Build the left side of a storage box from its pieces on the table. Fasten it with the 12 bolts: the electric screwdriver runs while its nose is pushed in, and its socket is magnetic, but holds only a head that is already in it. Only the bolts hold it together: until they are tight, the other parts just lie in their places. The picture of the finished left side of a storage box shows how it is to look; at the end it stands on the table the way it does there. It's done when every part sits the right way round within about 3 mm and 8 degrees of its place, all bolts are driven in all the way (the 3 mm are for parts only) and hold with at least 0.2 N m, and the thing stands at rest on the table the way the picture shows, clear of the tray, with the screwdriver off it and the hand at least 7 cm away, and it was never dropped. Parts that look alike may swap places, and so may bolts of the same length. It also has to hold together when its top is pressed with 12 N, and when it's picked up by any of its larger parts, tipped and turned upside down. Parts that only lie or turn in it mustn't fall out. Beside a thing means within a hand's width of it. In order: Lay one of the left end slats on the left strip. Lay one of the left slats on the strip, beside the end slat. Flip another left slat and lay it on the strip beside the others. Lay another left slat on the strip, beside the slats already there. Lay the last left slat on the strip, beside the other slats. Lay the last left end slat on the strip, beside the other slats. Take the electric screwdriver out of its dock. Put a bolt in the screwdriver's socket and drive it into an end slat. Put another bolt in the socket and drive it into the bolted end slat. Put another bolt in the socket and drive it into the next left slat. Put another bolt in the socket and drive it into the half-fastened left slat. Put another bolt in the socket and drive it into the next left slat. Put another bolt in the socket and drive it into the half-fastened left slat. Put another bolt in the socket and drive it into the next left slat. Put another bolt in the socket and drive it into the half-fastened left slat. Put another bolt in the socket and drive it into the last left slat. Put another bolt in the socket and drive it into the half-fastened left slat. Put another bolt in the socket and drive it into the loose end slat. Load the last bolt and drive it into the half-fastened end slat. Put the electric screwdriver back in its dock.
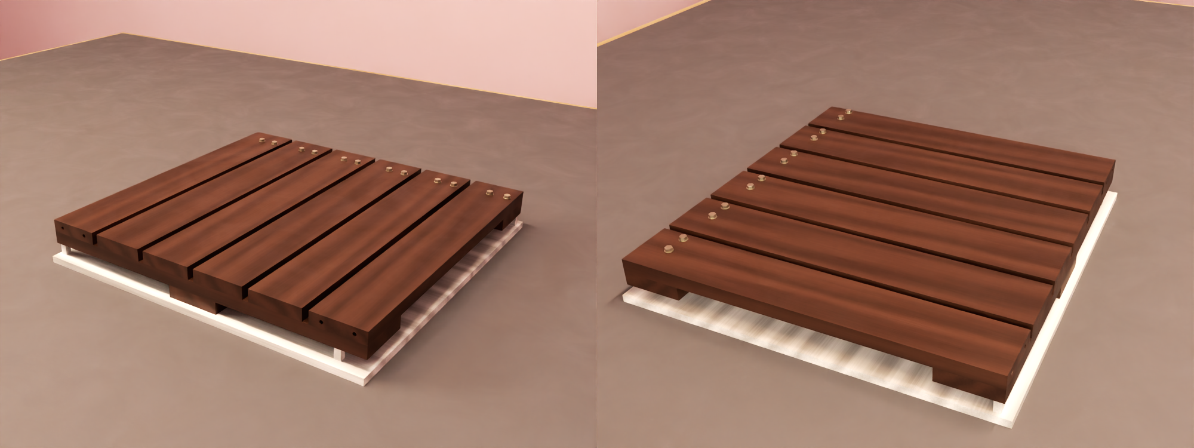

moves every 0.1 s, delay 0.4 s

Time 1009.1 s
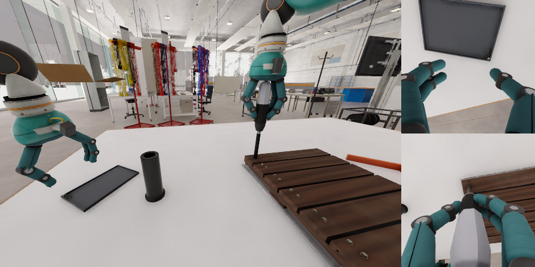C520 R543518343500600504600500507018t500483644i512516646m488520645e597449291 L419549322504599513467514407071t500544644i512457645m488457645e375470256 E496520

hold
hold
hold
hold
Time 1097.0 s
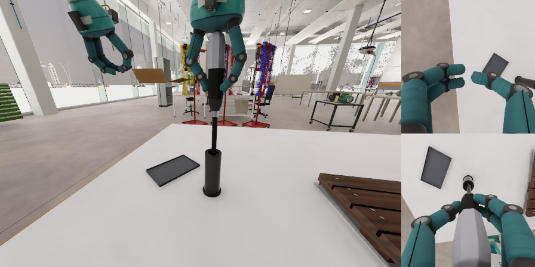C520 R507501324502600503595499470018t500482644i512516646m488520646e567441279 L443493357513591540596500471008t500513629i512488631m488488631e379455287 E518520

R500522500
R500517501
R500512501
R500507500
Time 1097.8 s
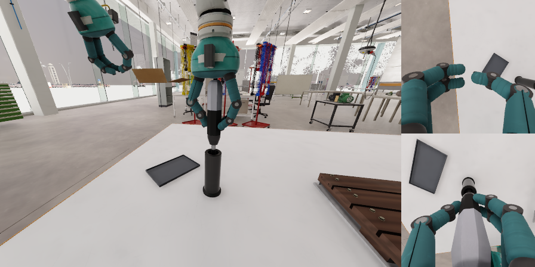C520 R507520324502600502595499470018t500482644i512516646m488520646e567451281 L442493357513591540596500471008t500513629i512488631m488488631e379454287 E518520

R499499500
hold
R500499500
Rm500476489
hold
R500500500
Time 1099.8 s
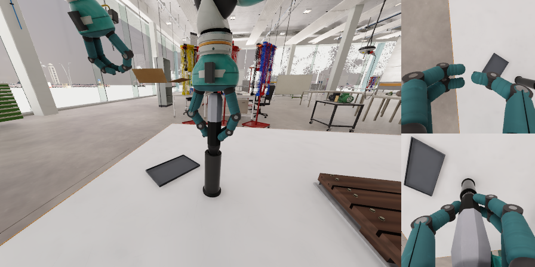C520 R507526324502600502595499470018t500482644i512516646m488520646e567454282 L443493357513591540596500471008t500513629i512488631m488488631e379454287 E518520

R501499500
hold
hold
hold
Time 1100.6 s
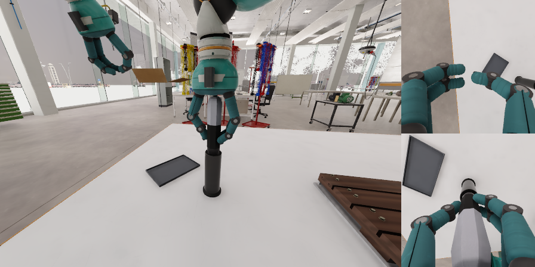C520 R507527324502600502595499470018t500482644i512515646m488520646e567455282 L443493357513591540596500471008t500513629i512488631m488488631e379455287 E518520

Rm500477490
Rt500527487i500478490
R501500500t500522491i500482493m500482493
Rt500508497i500493498m500493498
Rt500499500i500501500m500501500
Rt500498500i500502500m500502500
Rt500498500i500503500m500503500
Rt500497500i500504500m500504500
Rt500495500i500508500m500505500
R499501500t500495500
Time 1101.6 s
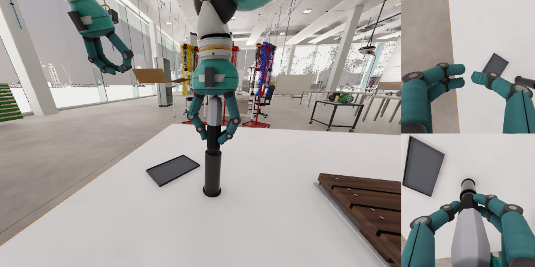C520 R507527324502600502595499470022t500480645i512516646m488521646e567455282 L443493357513591540596500471008t500513629i512488631m488488631e379455287 E518520

Rt500497500m500501500
hold
Rt500496500i500504500m500503500
Rt500490500i500510500m500509500
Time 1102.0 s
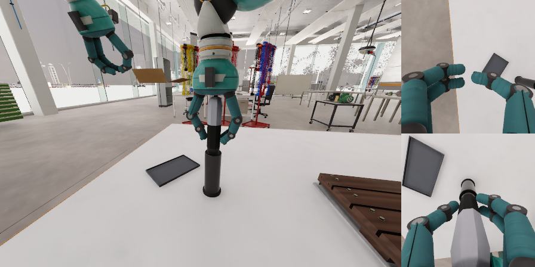C520 R507527324502600502595499470031t500475645i512522646m488525646e567455282 L443493357513591540596500471008t500513629i512488631m488488631e379455287 E518520

hold
hold
hold
hold
R500500500t500497500i500504500m500504500
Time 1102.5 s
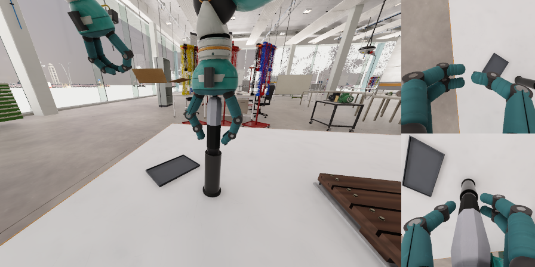C520 R507527324502600502595499470042t500470645i512529647m488529646e567455282 L443493357513591540596500471008t500513629i512488631m488488631e379455287 E518520

R500496501t500490500i500510500m500510500
R500491501t500497500i500503500m500503500
R500484501t500491500i500509500m500509500
R500477500t500493500i500507500m500507500
R500469499
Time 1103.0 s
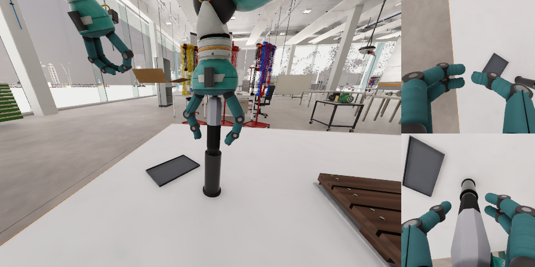C520 R507527324502600502595499470055t500463645i512536646m488535646e567455282 L443493357513591540596500471008t500513629i512488631m488488631e379455287 E518520

R500464498
R500462499
R500463500
R500468501
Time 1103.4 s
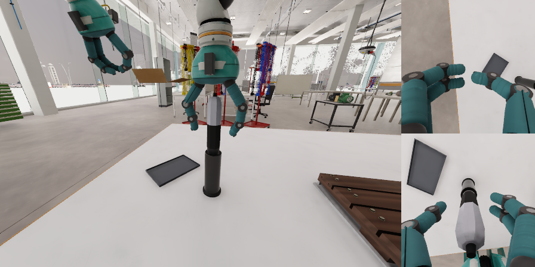C520 R507521324502600502596499470074t500454645i512545647m488545646e567452281 L443493357513591540596500471008t500513629i512488631m488488631e379454287 E518520

R500473501
R500480501
R500487500
R500494500
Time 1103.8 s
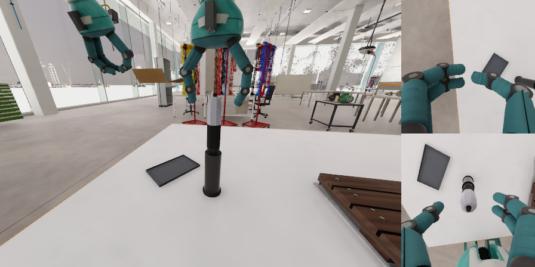C520 R507505324502600502595499470079t500451645i512547647m488547646e567444280 L442493357513591540596500471008t500513629i512488631m488488631e379454287 E518520

hold
R500500500
hold
hold
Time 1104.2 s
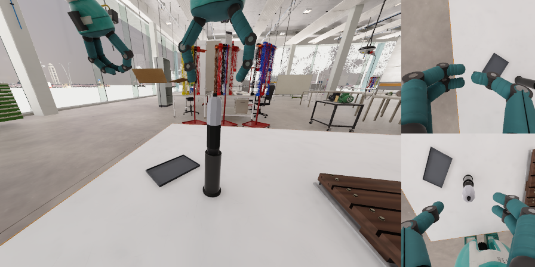C520 R507495324502600502595499470079t500451645i512547647m488547646e566440278 L443493357513591540596500471008t500513629i512488631m488488631e379455287 E518520

hold
hold
hold
hold
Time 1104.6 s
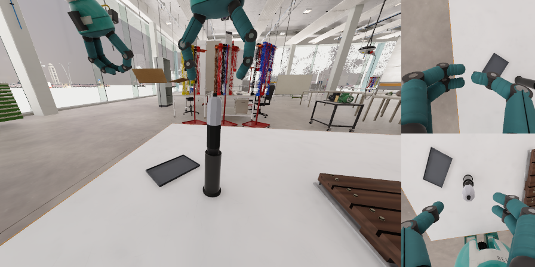C520 R507495324502600502595499470079t500451645i512547647m488547646e566439278 L443493357513591540596500471008t500513629i512488631m488488631e379455287 E518520

hold
hold
hold
hold
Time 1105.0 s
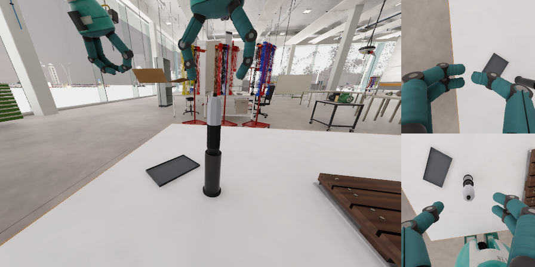C520 R507495324502600502595499470079t500451645i512547647m488547646e566439278 L443493357513591540596500471008t500513629i512488631m488488631e379454287 E518520

done
